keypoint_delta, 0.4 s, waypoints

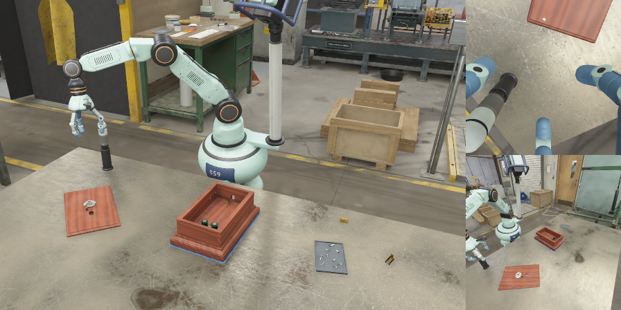R -579 683 1536, 9 98 -16, -99 6 -16, 84, tips 0 -61 148, 39 23 147, -39 22 148. Base. Camera 907, 1 45 89, 100 -2 0

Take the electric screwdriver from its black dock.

R536464545468507521509499528t500518499i494496499m506497499 B500500500
